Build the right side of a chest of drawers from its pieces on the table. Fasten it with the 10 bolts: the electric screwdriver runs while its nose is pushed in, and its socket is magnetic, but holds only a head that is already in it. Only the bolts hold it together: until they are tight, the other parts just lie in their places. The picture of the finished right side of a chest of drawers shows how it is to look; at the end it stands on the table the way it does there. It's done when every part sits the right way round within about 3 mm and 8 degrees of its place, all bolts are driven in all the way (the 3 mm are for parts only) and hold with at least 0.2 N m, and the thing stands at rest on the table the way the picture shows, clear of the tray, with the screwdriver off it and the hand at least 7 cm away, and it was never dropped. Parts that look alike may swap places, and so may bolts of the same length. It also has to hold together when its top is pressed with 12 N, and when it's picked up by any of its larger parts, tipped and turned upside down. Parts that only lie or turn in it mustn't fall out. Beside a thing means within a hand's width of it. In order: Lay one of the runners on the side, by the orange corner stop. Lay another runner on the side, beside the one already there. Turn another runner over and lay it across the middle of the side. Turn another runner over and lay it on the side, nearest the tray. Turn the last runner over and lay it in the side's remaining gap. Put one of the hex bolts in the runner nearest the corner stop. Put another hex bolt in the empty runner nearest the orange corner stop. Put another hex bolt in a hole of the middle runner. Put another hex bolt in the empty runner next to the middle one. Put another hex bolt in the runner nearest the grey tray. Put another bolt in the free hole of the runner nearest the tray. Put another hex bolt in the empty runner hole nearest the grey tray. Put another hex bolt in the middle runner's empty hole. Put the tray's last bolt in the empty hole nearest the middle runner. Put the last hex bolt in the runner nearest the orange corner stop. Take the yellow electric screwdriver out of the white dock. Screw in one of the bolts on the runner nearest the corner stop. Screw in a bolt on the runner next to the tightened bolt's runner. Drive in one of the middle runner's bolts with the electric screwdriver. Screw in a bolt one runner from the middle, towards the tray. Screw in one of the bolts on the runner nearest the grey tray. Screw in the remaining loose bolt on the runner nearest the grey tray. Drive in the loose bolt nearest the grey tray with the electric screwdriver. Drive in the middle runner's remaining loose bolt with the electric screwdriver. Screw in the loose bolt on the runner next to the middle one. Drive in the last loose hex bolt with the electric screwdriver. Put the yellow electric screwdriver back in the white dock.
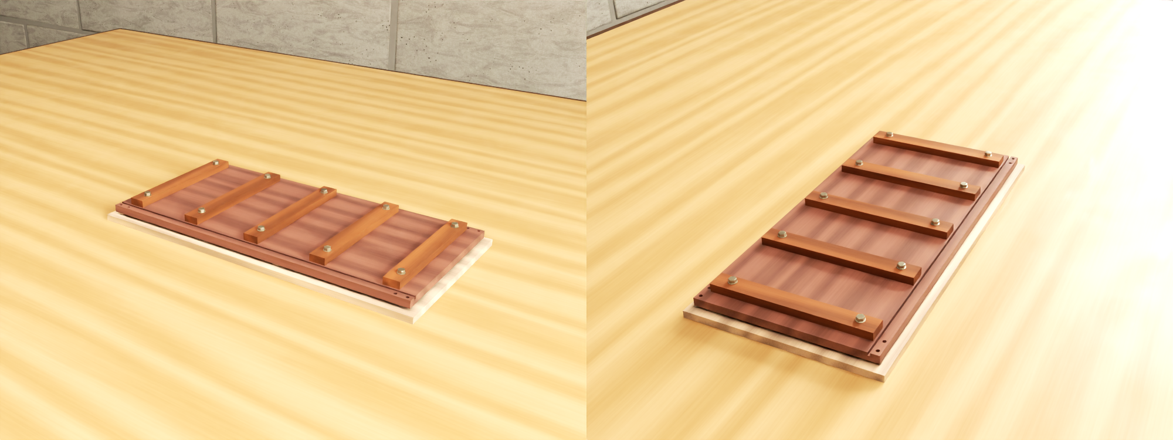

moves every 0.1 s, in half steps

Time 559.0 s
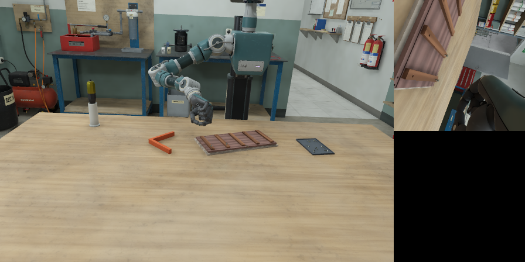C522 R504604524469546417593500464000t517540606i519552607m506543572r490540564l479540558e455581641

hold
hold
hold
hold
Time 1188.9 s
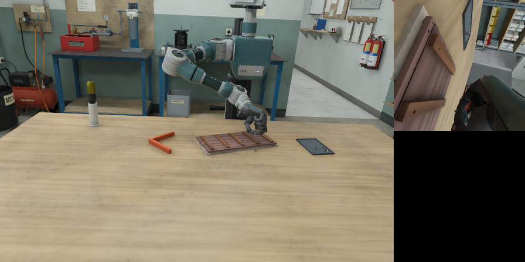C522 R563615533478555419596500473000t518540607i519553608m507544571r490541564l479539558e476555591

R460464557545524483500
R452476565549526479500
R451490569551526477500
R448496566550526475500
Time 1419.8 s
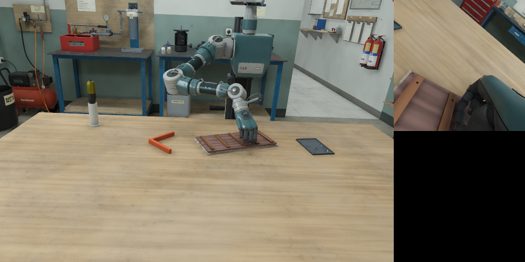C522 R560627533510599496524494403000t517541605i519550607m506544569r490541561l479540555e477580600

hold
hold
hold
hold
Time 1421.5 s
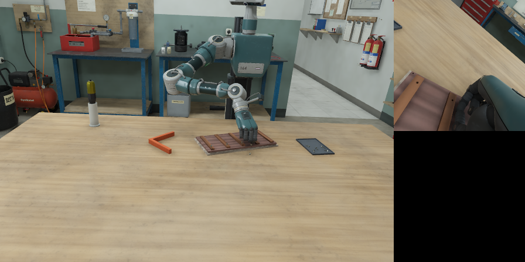C522 R559627533509599497524494403000t517541605i519550607m506544569r490541561l479540555e476580600

hold
Rt501501500
Rr500500501l500500501
Ri500499500m500500501
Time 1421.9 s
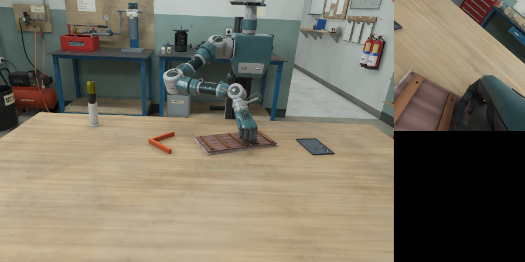C522 R559627533510599496524494403000t517541605i519550607m506544569r490541561l479540555e476580601

R502500502
R502496502m500500502r500500501l500500501
Ri500500499
R502498502t500501500i500500499r500499501
Rm500500501l500500501
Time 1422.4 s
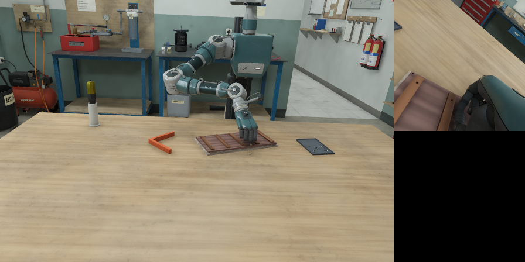C522 R559627533509599497524494403000t518541606i519551608m506544571r490541563l479540557e476580601

Rr500500501
R502498500
R502496500i500499500
hold
R502496502
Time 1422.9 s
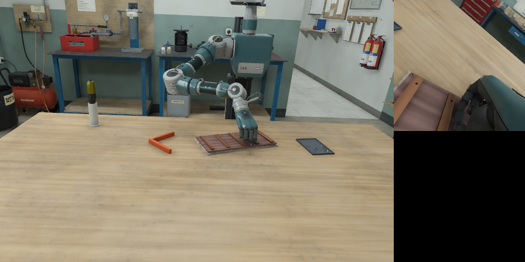C522 R560626533509599497524494403000t518541606i519551608m506544571r490541563l479540557e476579600

R502496502
R502494502
hold
hold
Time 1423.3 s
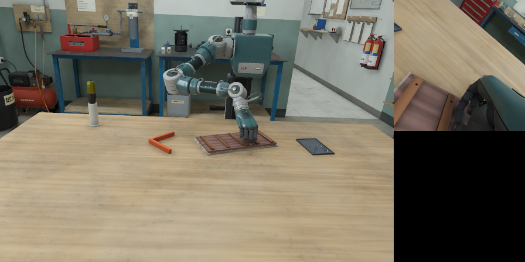C522 R560625533509599497524494403000t518541606i519551608m506544571r490541563l479540557e476579600

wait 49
R496494500
R488488499
R482484497
R482484497
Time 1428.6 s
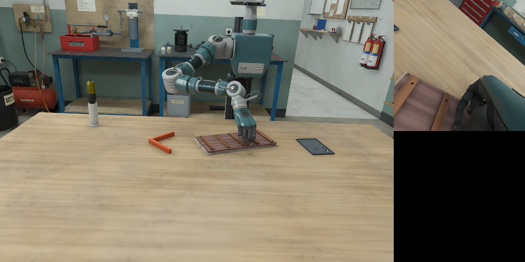C522 R557624533510599496524494403000t518541606i519551608m506544571r490541563l479540557e475578601

R488488497
hold
R500498502
hold
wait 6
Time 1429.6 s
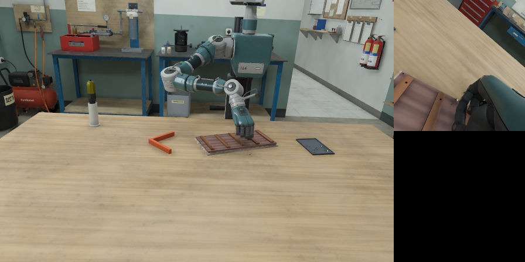C522 R555622532509599497524494403000t518541606i519551608m506544571r490541563l479540557e474577602

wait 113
R502490500t500499500i500500499m500500501r500500501
R502472500t500498501i500502500m500500502l500499501
R502458502t500496501i499506500m500500503r500499502l500499502
R500456502t500494501i499507500r500499502
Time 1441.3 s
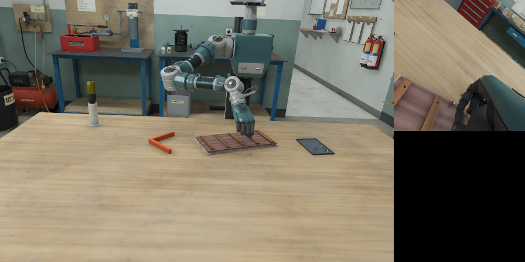C522 R556619532510599496524494403000t518541606i519552608m506544573r490541564l479539558e473575601

R500464502
hold
Ri500501500
hold
hold
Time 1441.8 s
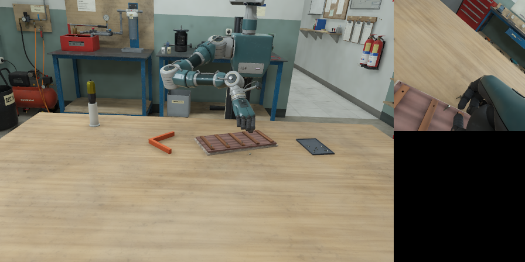C522 R555614532509599497524494403001t517535607i518558608m506544574r491540566l478539559e473574600

hold
Rt500501499i500499502
Rt501505494i499495509
Rt502507487i499491515
Rt503508480i499491513
Rt502505482
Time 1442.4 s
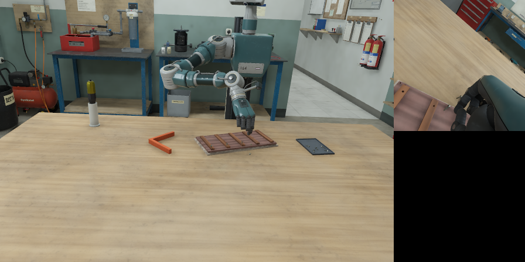C522 R555614532509599497524494403000t519541598i517554621m506544574r491540566l478539559e473574600

Rt501502487l499500500
Rt501501493i500497500
Ri500497499
hold
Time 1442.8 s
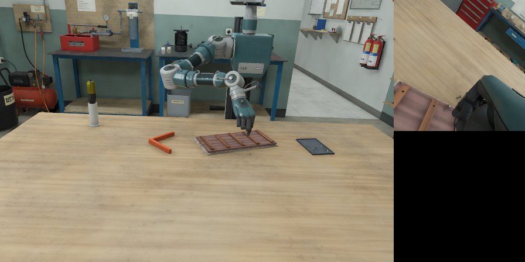C522 R555614532509599497524494403000t521544581i517548624m506544574r491540566l478539559e473574600

Rt500500499i500500501
Ri500499500
Ri500499500
Ri500501500
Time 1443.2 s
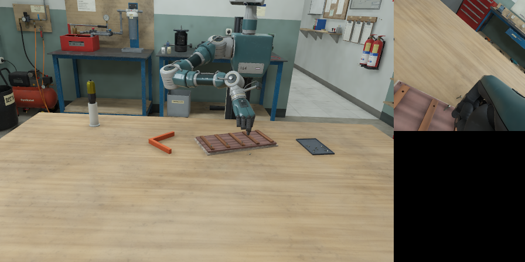C522 R555614532509599497524494403000t521544580i517546624m506544574r491540566l478539559e473574600

Ri500502501
hold
R506494498496500500500
R513490491490500503500
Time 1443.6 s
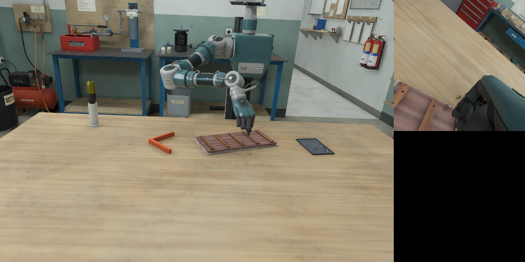C522 R555613532509599496524494403000t521544580i518548625m506544574r491540566l478539559e473574600

R521498483482500505500
R528518476476500506500
R525532478478500505500e520522495
R517532487486498505500
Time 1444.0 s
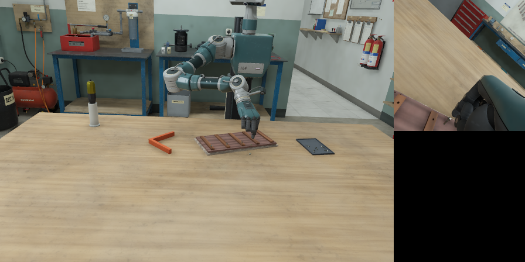C522 R560616527506598483524482405000t521544580i518548625m506544574r491540566l478539559e477577598

R508520495492498503500
hold
R502502502
R502500502
hold
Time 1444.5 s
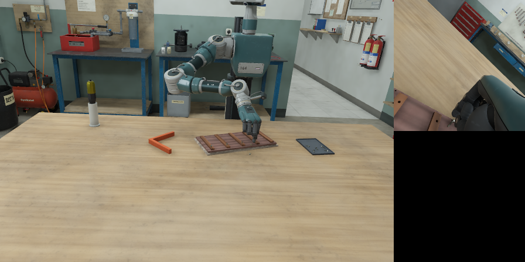C522 R561619526505598479526479406000t521544580i518548625m506544574r491540566l478539559e478578599

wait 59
R502502502
R504508502
R504514502
R504514502
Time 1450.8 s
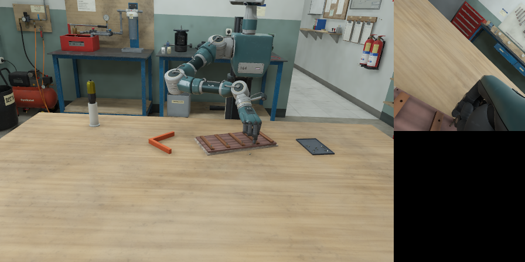C522 R561620526505598479526479406000t521544580i518548625m506544574r491540566l478539559e478579599

R502510502
R502506502
R500504502
R496502502
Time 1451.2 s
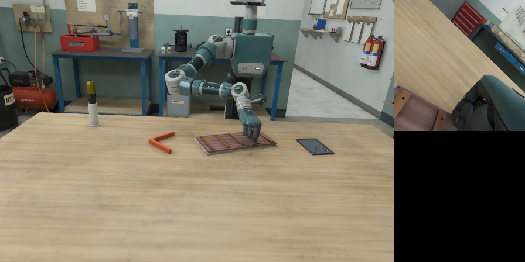C522 R561622526505598480525479406000t521544580i518548625m506544574r491540566l478539559e479580599

R494502502
R494500502
R494500502
R494498502
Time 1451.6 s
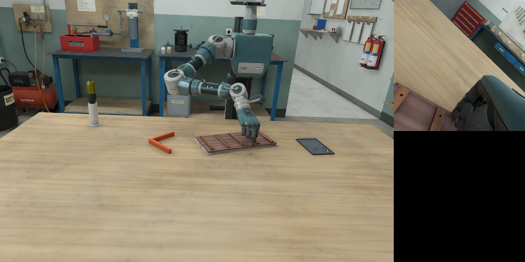C522 R560623526505598479526479406000t521544580i518548625m506544574r491540566l478539559e477580600

R494498502
R494500502
R492500503
R492500505
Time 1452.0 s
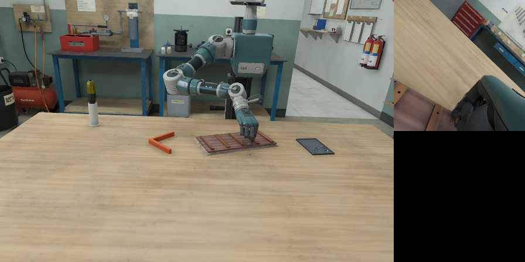C522 R558622526506598479526479406000t521544580i517549625m506544574r491540566l478539559e476580601

R494500504
R496500506
R496500506
R496500506
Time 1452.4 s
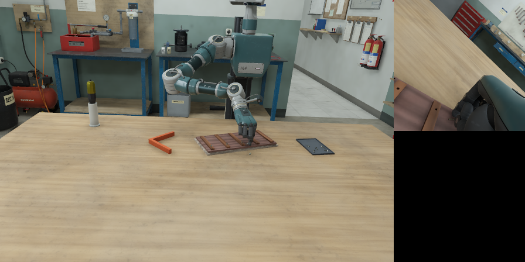C522 R557622527505598479525479406000t521544580i517549625m506544574r491540566l478539559e475580602

R496500506
R494500506i500499500
hold
hold
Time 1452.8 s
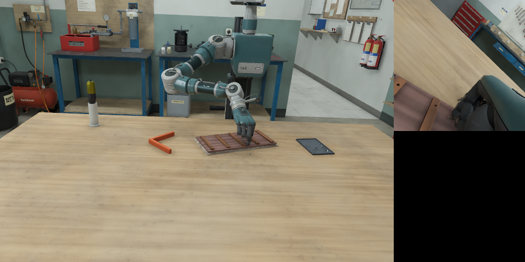C522 R556622528505598479525479406000t521544580i518548625m506544574r491540566l478539559e474579603

R502496502
R502488502
R502476500
R496466500
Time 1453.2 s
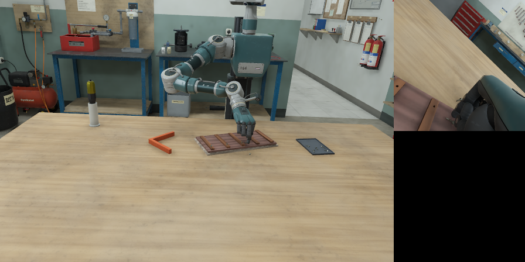C522 R556620528505598480525479406000t521544580i518547624m506544574r491540566l478539559e474579602

R492462499
R488464499
R490470499
hold
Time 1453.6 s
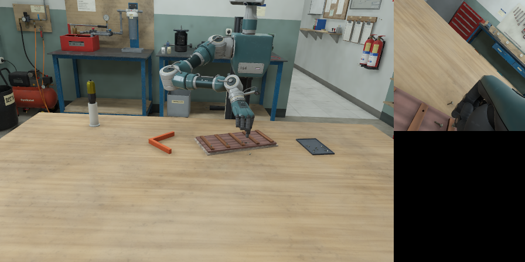C522 R553614527505598479525479406000t521544580i518547624m506544574r491540566l478539559e472575602

hold
hold
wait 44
Rt500500504i499506502
Rt499497521i497522504
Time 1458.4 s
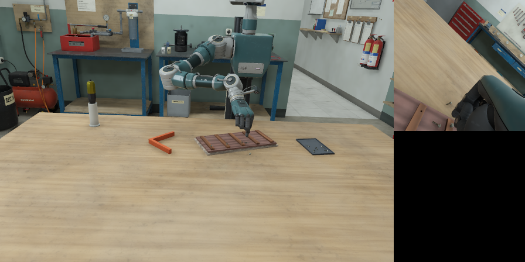C522 R553613527505598479525479406000t521544582i517549625m506544574r491540566l478539559e472575602

Rt496477540i497542503
Rt495454539i498550498l501500500
Rt496451524i500538497
Rt498465505
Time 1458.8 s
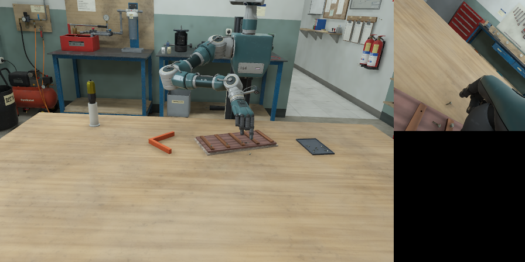C522 R553613527505598479525479406048t516506625i515594627m506544574r491540566l478539559e472575602

Rt499483498i500512497
Rt499492498
hold
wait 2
R500500502502502500500t500508502i500497501
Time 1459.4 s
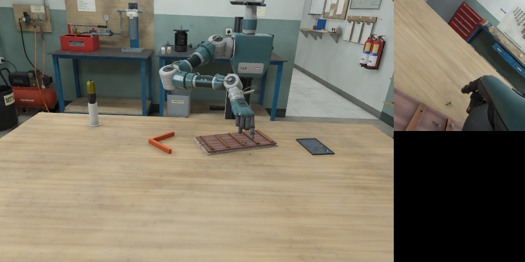C522 R553613527505598479525479406071t515488623i515604624m506544574r491540566l478539559e472575602

R500500504508504495500t500514502i500491501e498492498
R498506506513506491500t500515500i500488501
R497524508519508487500t500512496i500489498
R497540510523508484500t500509491i500490491
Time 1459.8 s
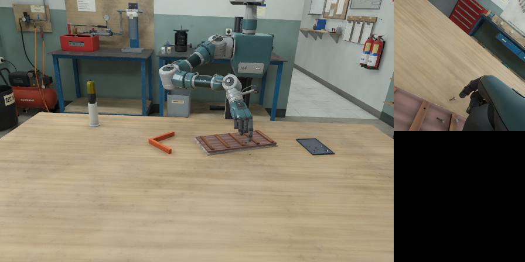C522 R553617529511599490520488403046t515505622i515589625m506544574r491540566l478539559e472575602

R499540508519506487500t501512483i500489484
R500528504512504493500i501489484
R500516504506502498500t501511490i501490490
Rt501511497i502490497
